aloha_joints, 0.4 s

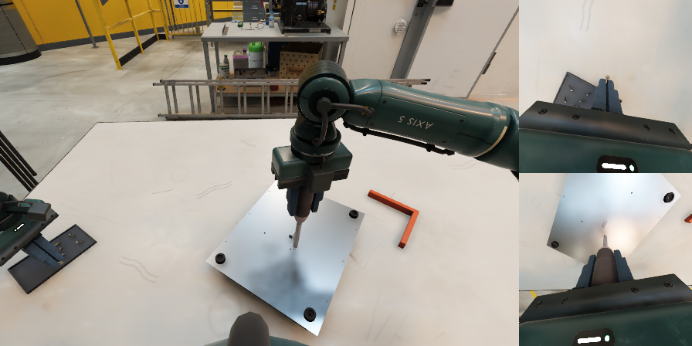R joints 87 32 -78 111 -88 100 68, 400 -91 190, 0 0 -100, 19 -98 0, 30. L joints 80 81 -94 102 -83 76 -88, 385 407 65, -5 -19 -98, -96 29 -1, 2. Torso joints 338. Base. Camera 114 -3 515, 76 -3 -65, -3 -100 0
[1.393, 1.419, -1.642, 1.778, -1.450, 1.319, -1.543, 0.02, 1.523, 0.556, -1.369, 1.931, -1.543, 1.749, 1.186, 0.28, 0.338, 0.000, 0.000, 0.000]

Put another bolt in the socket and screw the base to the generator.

[1.327, 1.503, -1.611, 1.953, -1.165, 1.195, -1.443, 0.00, 1.543, 0.489, -1.306, 1.955, -1.488, 1.714, 1.287, 0.01, 0.339, 0.000, 0.000, 0.000]
